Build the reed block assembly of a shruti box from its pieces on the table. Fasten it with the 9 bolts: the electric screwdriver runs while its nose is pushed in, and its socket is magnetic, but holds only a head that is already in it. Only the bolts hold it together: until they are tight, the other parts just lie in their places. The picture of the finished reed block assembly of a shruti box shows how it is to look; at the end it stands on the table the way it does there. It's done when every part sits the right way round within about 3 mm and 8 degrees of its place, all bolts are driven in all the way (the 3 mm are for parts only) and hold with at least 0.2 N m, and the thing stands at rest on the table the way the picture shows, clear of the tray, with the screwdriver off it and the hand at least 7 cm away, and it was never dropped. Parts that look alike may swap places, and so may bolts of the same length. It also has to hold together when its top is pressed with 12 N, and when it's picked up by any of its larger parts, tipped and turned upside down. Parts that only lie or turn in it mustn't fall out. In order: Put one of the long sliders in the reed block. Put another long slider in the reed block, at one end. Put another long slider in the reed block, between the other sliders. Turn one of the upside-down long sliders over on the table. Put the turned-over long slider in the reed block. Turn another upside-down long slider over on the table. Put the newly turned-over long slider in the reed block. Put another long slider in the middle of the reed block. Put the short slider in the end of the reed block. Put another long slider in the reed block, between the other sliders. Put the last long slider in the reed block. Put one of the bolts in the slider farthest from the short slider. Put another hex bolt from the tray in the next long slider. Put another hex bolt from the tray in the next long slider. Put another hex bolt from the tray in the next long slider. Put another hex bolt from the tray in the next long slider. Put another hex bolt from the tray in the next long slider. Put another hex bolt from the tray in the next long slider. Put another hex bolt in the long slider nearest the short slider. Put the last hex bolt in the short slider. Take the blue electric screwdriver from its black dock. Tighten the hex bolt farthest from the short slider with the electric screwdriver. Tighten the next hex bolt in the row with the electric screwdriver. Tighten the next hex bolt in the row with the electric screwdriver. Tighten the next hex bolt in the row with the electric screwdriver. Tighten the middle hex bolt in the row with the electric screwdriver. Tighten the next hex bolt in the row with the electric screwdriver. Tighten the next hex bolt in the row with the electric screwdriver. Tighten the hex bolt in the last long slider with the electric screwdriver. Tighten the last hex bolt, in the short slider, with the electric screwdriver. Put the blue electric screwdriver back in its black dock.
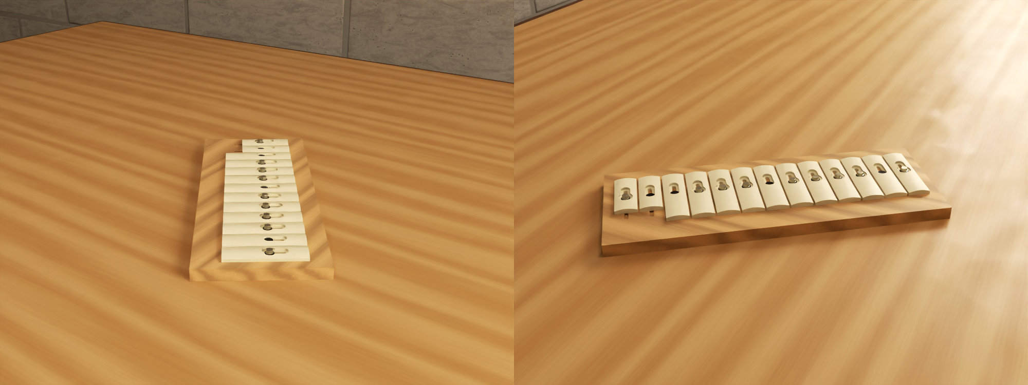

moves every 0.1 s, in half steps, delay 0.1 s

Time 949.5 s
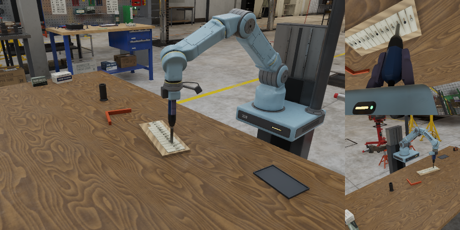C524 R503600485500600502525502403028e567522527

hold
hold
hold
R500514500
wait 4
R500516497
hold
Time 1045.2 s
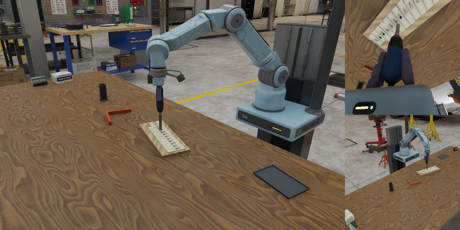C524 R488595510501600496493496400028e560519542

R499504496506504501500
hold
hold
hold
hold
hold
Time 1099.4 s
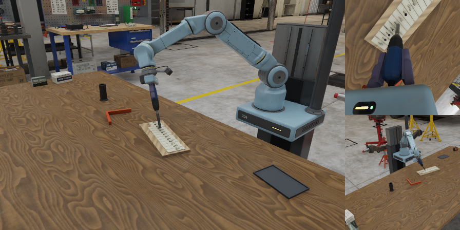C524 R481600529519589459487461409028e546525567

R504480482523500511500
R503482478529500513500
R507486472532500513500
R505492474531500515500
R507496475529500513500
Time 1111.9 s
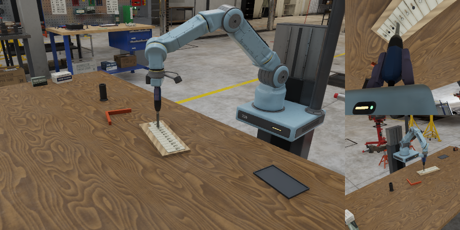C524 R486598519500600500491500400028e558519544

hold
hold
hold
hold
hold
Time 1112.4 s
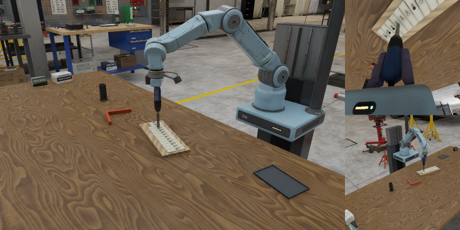C524 R486599519501600500491501400028e557520544

hold
hold
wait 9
R501500502
R501504502
R500508500
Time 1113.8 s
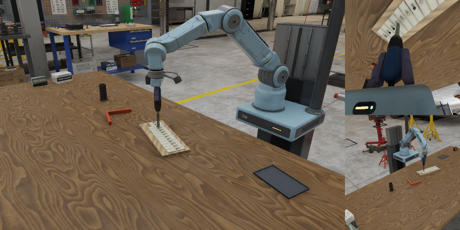C524 R486599519501600500491501400028e558519544

R500510500
R500510500
R500510500
R500512500
hold
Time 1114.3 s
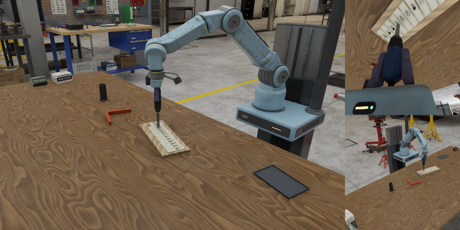C524 R486599519501600500491501400028e557520544

hold
R500510500
hold
hold
R501512502
hold
hold
R500512500
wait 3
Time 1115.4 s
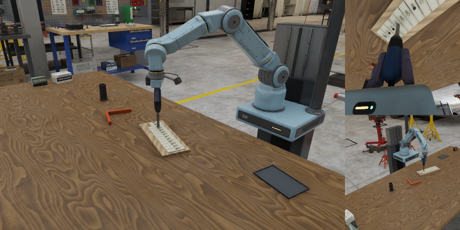C524 R486600519500600500491500400028e557520544

hold
R500514500
hold
hold
R501514502
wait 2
R500512500
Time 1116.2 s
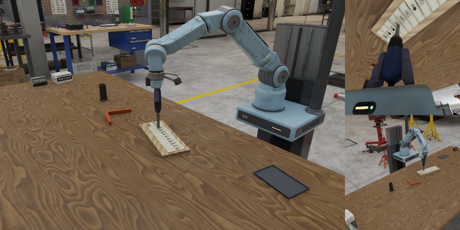C524 R486600519501600501491501400028e557520544

hold
hold
hold
hold
R500512500
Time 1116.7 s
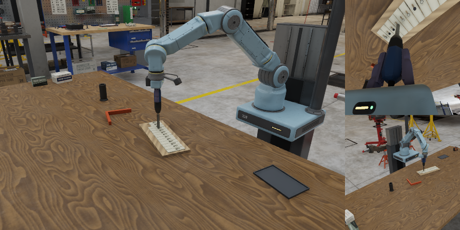C524 R486600519501600501491501400028e557520544

hold
hold
R500512500
hold
hold
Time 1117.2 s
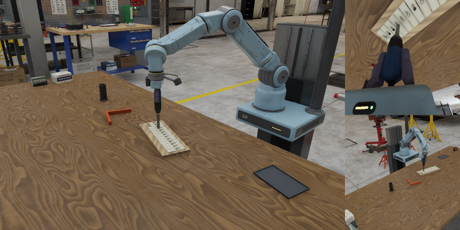C524 R486601519501600501491501400028e557520544

hold
hold
hold
hold
hold
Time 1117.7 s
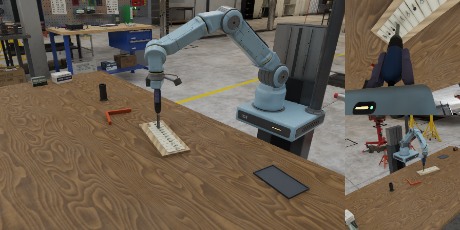C524 R486601519501600501491501400028e557520544

hold
hold
hold
Re501504492
hold
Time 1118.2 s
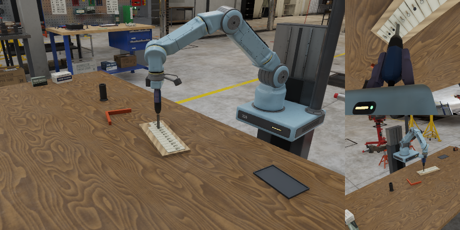C524 R486601519501600501491501400028e557520544

R500510500
hold
hold
hold
hold
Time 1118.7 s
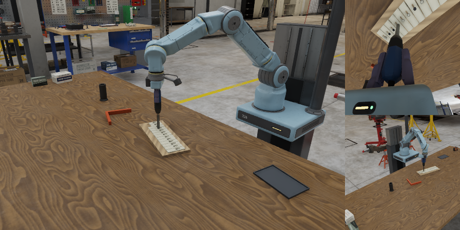C524 R486601519501600501491501400028e557521543

hold
hold
hold
hold
hold
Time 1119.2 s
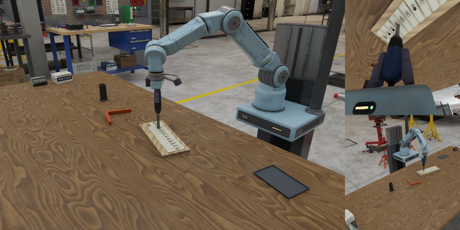C524 R486601519501600501491501400028e557521543

hold
hold
hold
hold
R500510500
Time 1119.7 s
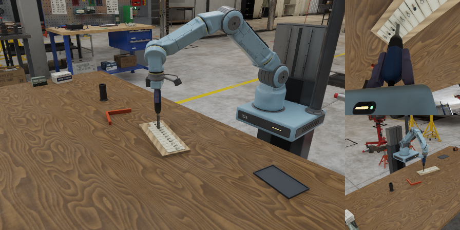C524 R486601519501600501491501400028e557521543

hold
hold
R500510500
hold
hold
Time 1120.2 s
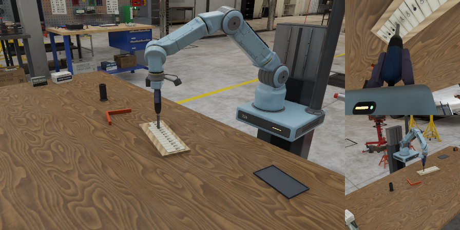C524 R486601519501600501491501400028e557521543

hold
hold
hold
hold
R500510500
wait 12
R500508500
R500506500
R501502502
R501500502498500501500
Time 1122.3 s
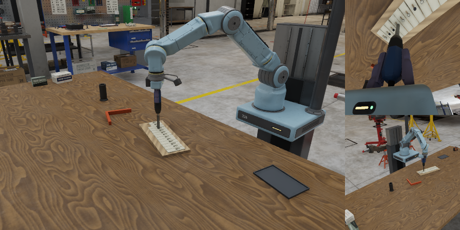C524 R486601519501600501491501400028e557521543

R501500502
R501500502
R500500503497500500500
R498500507493500498500
R496500511492500496500
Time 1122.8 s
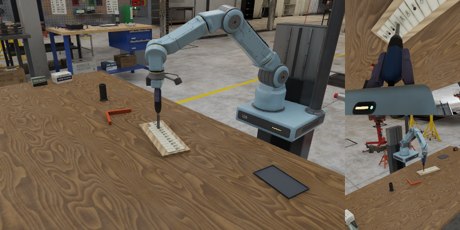C524 R486600520500600499491499400028e558519544

R494500512491500494500
R495500514489500496500
R495500514489500496500
R495500514489500496500
R494500512491500494500
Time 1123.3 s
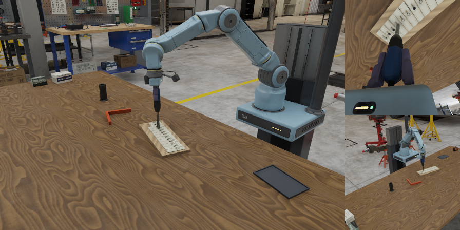C524 R484600523504599489491490401028e555519550

R494500512491500494500
R495500514489500496500
R495500514489500496500
R495502514489500496500
R494502512488500494500
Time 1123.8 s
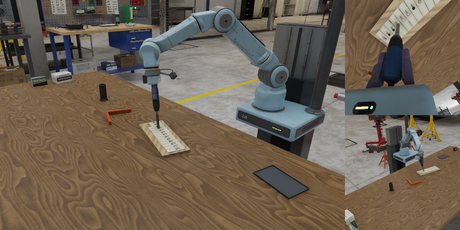C524 R483600526509597479490480402028e552521556

R495502514488500494500
R494502512491500494500
R495502514489500496500
R495502514489500496500
R495502514489500496500
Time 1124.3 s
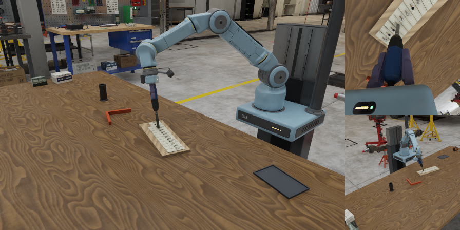C524 R481601530514594469489471405028e548523561

R494502512491500494500
R494504512491500494500
R494504512489500496500
R496504511489500496500
R498498507
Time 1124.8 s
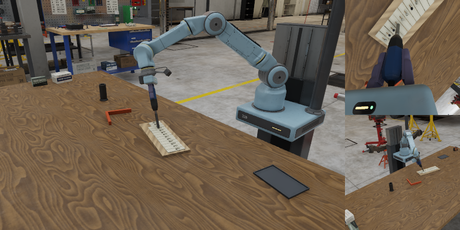C524 R480602533518590460487462408028e545526567

R500492503
R500486500
R498484501
R498482501507500502500
R497480500515500507500
